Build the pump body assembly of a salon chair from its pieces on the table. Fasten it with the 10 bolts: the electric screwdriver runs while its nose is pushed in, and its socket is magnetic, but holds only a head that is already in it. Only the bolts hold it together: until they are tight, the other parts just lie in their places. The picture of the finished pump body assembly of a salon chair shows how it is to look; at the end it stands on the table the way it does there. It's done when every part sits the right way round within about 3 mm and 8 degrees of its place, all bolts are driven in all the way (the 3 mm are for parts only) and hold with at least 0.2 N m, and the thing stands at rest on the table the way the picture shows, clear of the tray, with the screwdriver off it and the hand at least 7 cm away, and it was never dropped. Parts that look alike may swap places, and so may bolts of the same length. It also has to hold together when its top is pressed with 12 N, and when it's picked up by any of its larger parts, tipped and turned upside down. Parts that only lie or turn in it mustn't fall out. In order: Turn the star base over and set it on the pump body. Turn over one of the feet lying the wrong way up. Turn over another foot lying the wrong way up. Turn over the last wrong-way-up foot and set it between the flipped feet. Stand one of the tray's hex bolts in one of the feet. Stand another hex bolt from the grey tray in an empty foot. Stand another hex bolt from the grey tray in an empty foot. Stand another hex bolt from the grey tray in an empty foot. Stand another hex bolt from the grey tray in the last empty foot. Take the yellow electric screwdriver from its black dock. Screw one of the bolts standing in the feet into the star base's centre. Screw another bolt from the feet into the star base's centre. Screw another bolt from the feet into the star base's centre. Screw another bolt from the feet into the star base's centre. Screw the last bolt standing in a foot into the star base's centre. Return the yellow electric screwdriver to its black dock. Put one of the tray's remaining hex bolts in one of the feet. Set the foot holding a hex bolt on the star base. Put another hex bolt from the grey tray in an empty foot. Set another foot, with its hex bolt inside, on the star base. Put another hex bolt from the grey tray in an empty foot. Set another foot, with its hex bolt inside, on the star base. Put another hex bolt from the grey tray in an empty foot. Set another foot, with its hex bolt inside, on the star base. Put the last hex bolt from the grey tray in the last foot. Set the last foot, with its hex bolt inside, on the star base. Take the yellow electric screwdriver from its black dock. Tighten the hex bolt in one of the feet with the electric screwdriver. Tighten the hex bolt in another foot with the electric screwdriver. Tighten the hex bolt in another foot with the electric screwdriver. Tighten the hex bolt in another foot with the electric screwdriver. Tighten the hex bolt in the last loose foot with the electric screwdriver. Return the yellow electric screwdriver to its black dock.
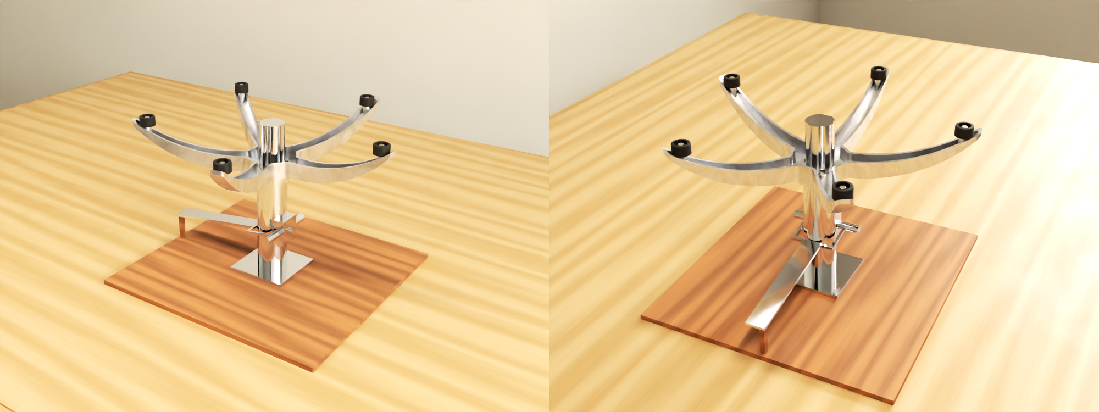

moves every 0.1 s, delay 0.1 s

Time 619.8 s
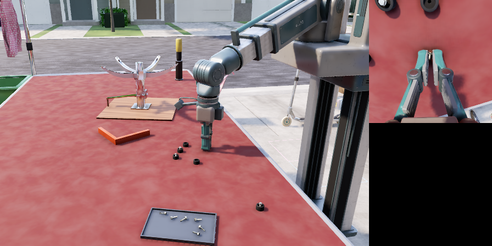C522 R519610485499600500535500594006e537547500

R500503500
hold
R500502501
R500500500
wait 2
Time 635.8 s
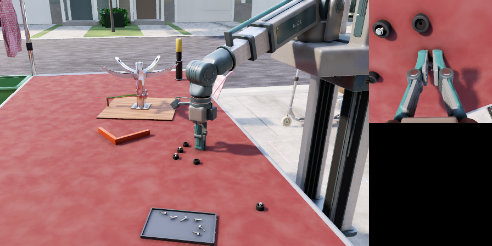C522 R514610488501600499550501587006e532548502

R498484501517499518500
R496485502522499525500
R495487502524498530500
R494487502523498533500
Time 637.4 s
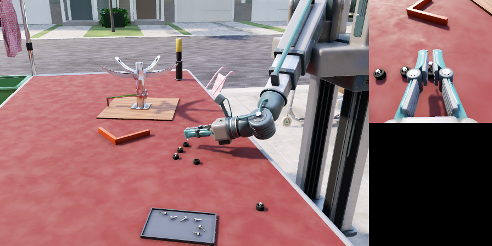C522 R507603490408525532533502594006e569576489

hold
hold
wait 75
R500501500
R500502501498500501500
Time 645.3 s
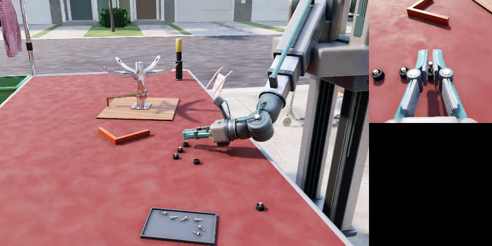C522 R506604490408524531533502594006e568577489

R500504501495500502500
R499505501493500503500
R499506501494500503500
R499505501496500502500
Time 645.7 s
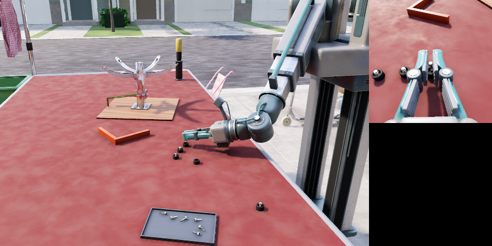C522 R506606491408524530533508594006e568578490

R500503500
hold
hold
hold
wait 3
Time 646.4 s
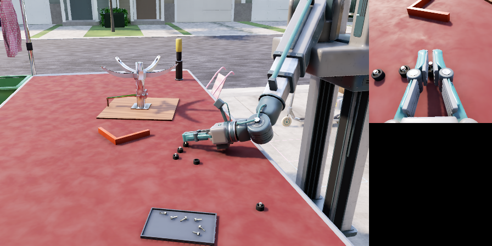C522 R506607491407524530533510594006e568579490

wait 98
R500501500
R500501501
hold
R500501501
R500502500
R499502500
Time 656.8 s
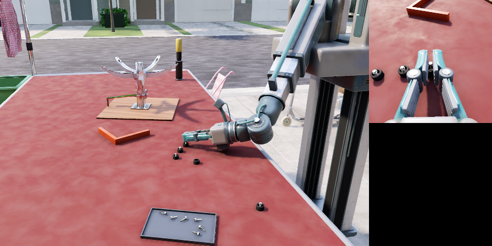C522 R506607491407524530533510594006e568580491

R499502500
R499503501
R500503500
R500503500
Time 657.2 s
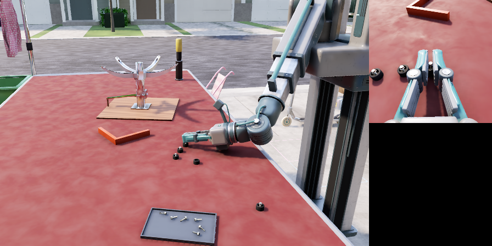C522 R506608491407524530533510594006e568580491

R501503500
hold
hold
R500500500
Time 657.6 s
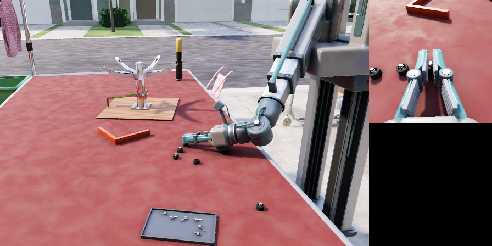C522 R506609491407524530533510594006e568581491

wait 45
R500500500500500500514
hold
hold
hold
hold
hold
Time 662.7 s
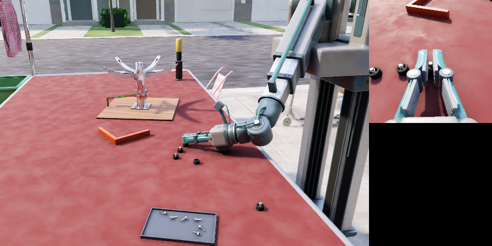C522 R506609491407524530533510594010e568581491

hold
hold
R500499500
R501498500
R502494499
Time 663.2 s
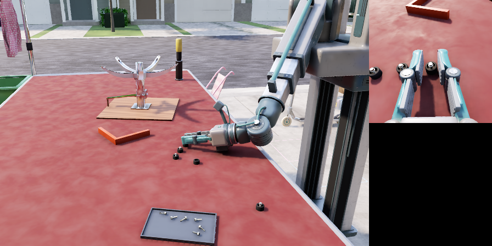C522 R506608491407524530533510594020e568581491

R505490498
R506487498
R505490498
hold
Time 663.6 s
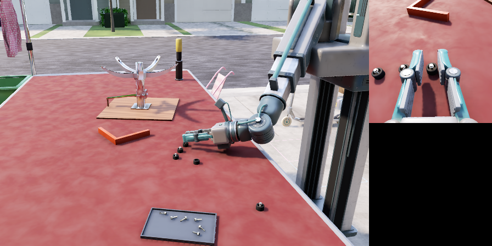C522 R507606490407524530533510594020e569579490

hold
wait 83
R500500500500500500497
R500496495
R499492488500500498500
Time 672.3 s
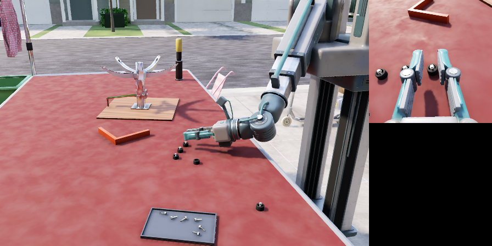C522 R508605490407524530533510594020e570577490

R499490474500501495500
R499492460500501492500
R499495448500501488500
R499498441501501483500
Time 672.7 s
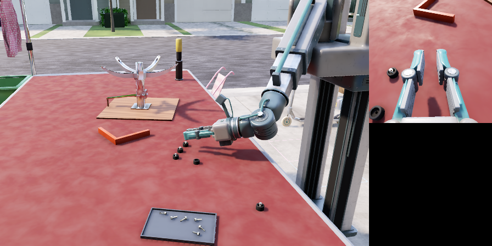C522 R508602482409529530534509594017e568572480

R498499439502500478500
R499500439502500475500
R499501440502498472500
R500502441501497470500
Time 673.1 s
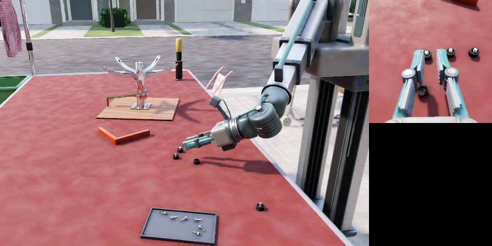C522 R507601465417545532536500593017e564566467

R500502441501495468500
R500502442500493467500
R500502442498490466500
R500502442497488466500
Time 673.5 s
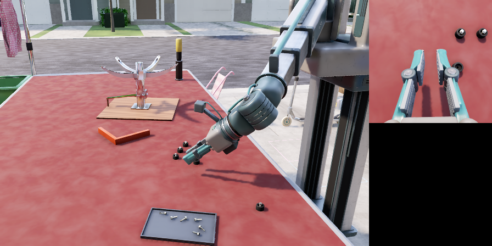C522 R507602444438573529528485595017e551553446

R500502441495486467500
R500502440494484468500
R501503440492483470500
R501503441491482471500
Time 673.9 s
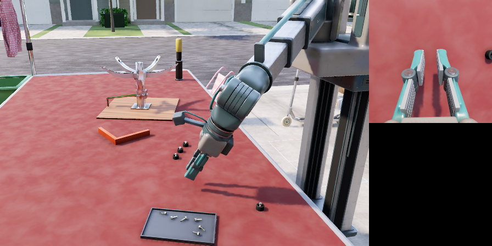C522 R507602428461590520510482598017e541547437

R502503442491483475500
R501502443491484478500
R501502448492486482500
R501504455493488486500
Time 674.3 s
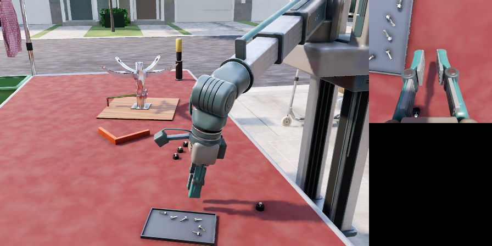C522 R507603407489599506485493599017e526543423

R501507465495492491500
R501511476497495494500
R500511486
hold
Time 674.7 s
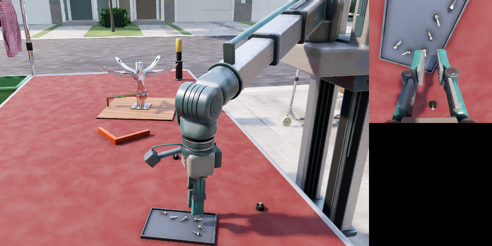C522 R508605397499600500476499597017e522545417

hold
hold
hold
hold
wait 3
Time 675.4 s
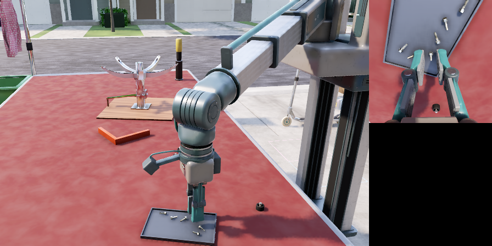C522 R507607396500600500475500597017e521547415

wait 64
R501500500500500500493
R503502501
R504504501499500500500
R503506501
R502507501
R500507501
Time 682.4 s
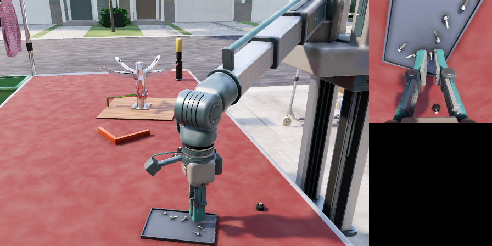C522 R508607396500600499475501597010e522547416

R500507501
R500505500
R500504500
hold
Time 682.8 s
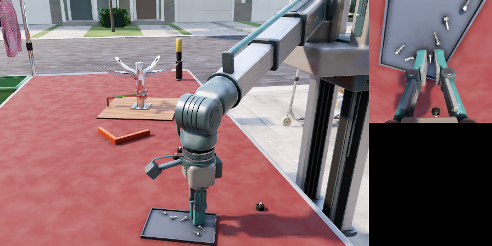C522 R508610396500600499475501597010e522549416

R500502500500500500490
hold
hold
hold
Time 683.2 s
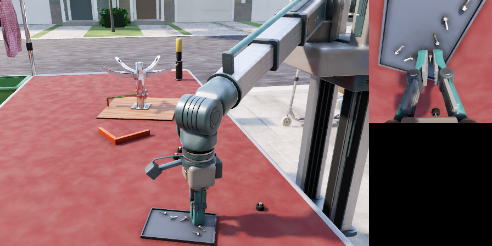C522 R508610396500600499475501597007e522549416

hold
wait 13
R501499502
R502493507500502500500
R505488517500505500500
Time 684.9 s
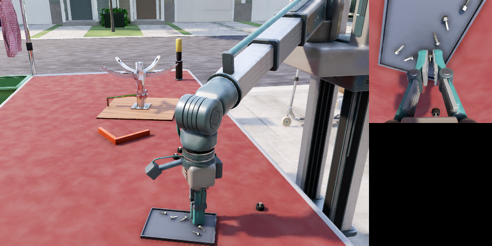C522 R509610396500600499475501597006e522549416

R508486533500511500500
R511489547500517500500
R515494557500523500500
R517497561500528500500
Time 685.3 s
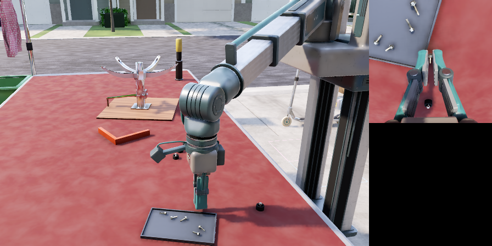C522 R511606407500600499488501599006e524546424

R517499562501531500500
R516500562501533500500
R516501561501533500500
R517503560500532500500
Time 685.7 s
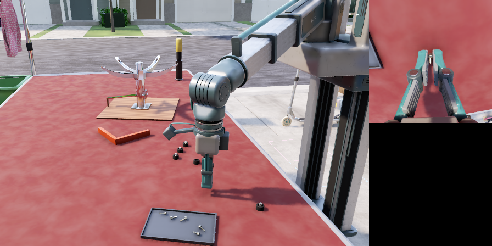C522 R517606429499600499526501597006e531545448

R516503557500529500500
R515504553500524500500
R513503546500518500500
R511505539501512500500
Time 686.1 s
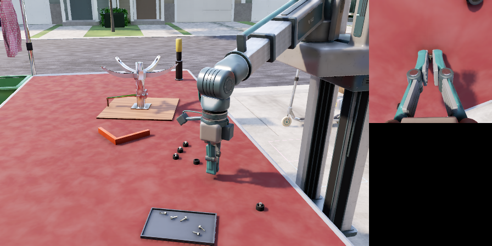C522 R521607444499600499550501587006e535545461

R508508527501507500500
R506510516501504500500
R503508508
R501504503
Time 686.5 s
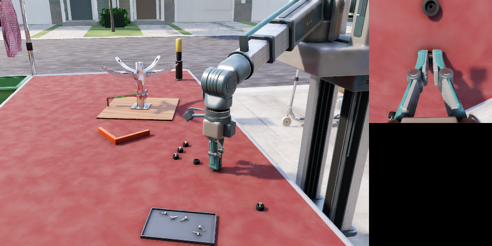C522 R524609453499600500558501582006e539547471

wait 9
R500501500
R500502500
R500503500
R500503500
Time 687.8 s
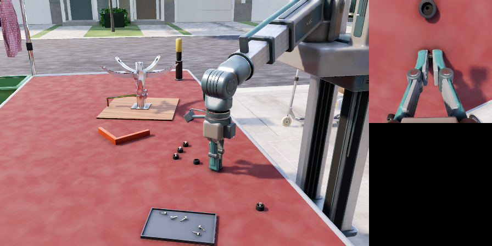C522 R524610454499600500558501582006e539548471

R500503500
R500503500
R500503500
R500500500
hold
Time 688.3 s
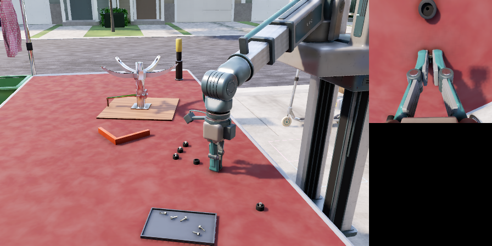C522 R524611454499600500558501582006e539548471

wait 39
R500500500500500500514
R500500500500500500506
hold
hold
hold
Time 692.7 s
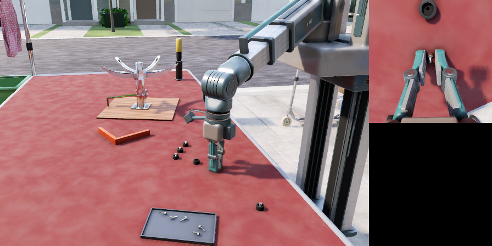C522 R524610454499600500558501582012e539548471

R499499501
R496498503499500499500
R493497505
R492496506499500498500
R493497505499500499500
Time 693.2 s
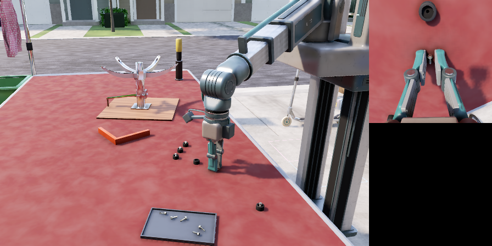C522 R523610454500600499558501582012e538548472

hold
hold
hold
hold
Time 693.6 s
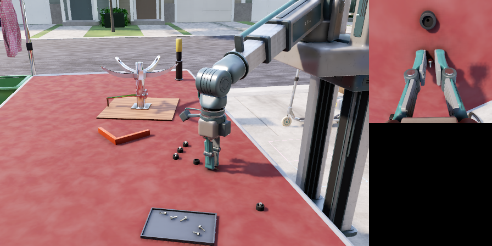C522 R521609456501600498558501582012e536547474

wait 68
R499501500500501500500
R499502500500502500500
R499503500
R499504500
R499504500
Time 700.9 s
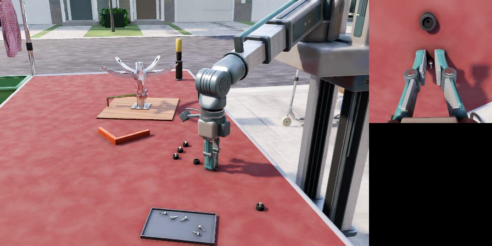C522 R521610456501600498559501581012e536548474

R500504500
hold
R500502500500500500488
hold
hold
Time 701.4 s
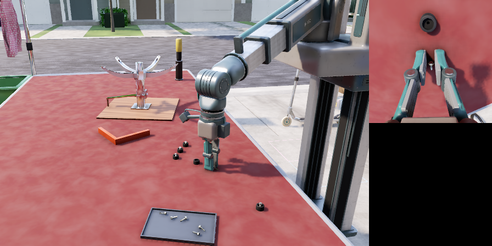C522 R521610456501600499559501581008e536548474

hold
hold
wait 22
R499500500501500501500
R498493500504499504500
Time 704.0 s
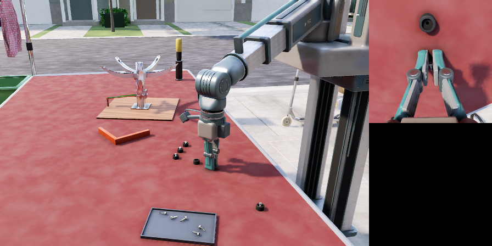C522 R521610456501600499559501581006e536548474

R497487501508498510500
R498483503515496518500
R498484504520495525500
R497486505523494530500
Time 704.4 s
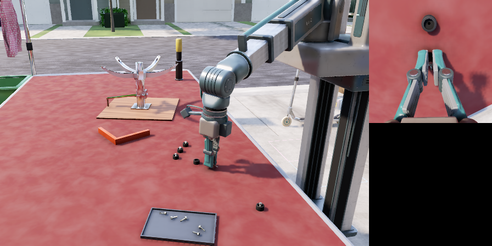C522 R520608456492600506558500582006e539546471

R496488505523494533500
R496489505521493534500
R496489505520492535500
R496490506519492536500
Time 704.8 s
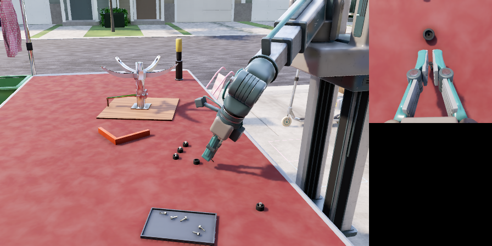C522 R519604457455584529552499586006e558551461

R495490505518491536500
R494492505516490537500
R493495505515489536500
R491501505513489533500
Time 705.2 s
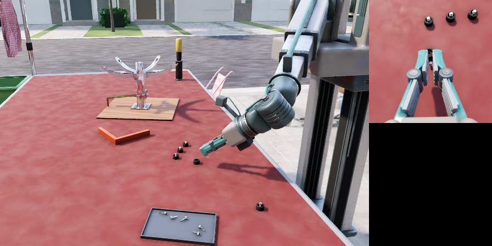C522 R518601459424554536543501590006e571564460

R490506505511491527500
R489510505507494517500
R490511504504497509500
R493508503
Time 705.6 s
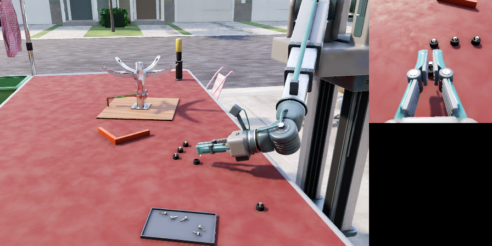C522 R516603461410527533535502594006e574576462

hold
hold
hold
hold
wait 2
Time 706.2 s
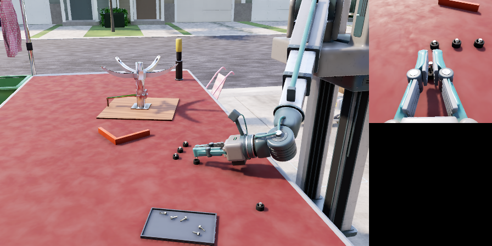C522 R514605461408524532534502594006e573579463

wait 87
R500502500498500501500
R500503500495499502500
R500504500494499502500
R500504500494499502500
R500504500495500501500
